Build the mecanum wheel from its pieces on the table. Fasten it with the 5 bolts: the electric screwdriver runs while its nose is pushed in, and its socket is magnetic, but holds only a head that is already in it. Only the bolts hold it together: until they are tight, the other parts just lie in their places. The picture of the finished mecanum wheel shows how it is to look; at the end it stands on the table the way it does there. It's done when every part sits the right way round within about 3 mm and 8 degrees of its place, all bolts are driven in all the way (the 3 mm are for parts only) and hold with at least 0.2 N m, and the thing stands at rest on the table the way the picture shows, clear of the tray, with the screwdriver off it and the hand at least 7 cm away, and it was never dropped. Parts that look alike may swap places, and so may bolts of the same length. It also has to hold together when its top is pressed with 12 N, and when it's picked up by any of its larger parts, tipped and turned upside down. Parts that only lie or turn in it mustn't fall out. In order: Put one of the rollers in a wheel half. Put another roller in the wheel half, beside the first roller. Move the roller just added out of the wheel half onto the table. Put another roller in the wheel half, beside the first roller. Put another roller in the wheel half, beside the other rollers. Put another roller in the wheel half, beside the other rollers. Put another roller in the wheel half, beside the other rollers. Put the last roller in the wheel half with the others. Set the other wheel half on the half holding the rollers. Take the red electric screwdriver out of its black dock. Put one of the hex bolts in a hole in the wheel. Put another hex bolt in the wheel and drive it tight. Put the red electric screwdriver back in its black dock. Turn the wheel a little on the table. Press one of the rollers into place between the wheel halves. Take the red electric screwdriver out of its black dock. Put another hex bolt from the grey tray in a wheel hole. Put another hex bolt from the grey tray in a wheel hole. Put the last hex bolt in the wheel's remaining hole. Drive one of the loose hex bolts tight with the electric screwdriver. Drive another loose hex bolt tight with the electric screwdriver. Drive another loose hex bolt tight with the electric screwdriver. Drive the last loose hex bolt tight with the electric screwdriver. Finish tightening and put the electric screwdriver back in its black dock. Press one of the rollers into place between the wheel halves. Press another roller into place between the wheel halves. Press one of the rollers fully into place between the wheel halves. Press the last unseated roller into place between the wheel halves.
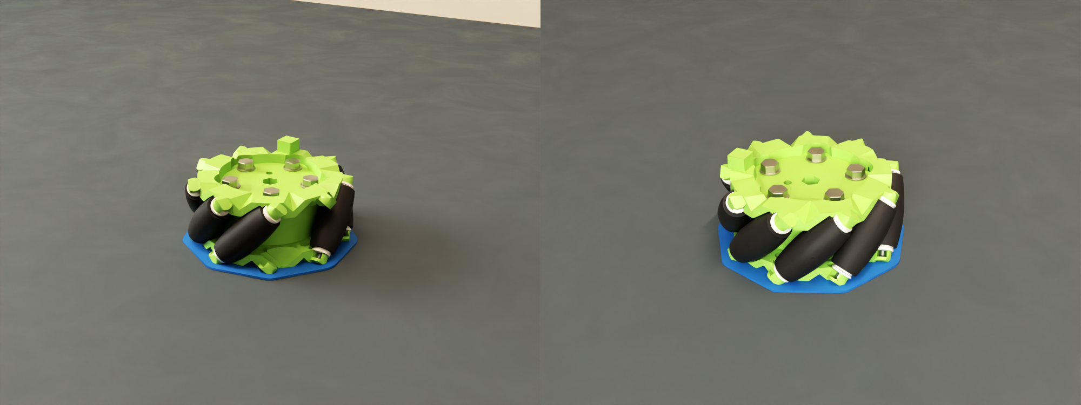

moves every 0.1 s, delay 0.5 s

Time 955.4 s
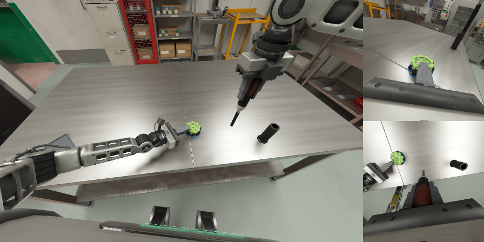C550 R548564331500600500599500517030e604513286 L510618339584521550551500414000e407578277 E505550

R464510520
R470511516501502500500
R480515510
R489517506
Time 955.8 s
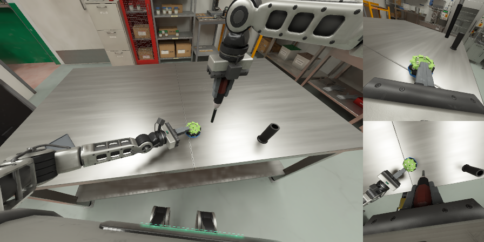C550 R533568339500600499599500515030e592513294 L510619339584521550551500414000e407578278 E505550

R495518503500500501500e495507502
R499516501
R500512500
R500507500
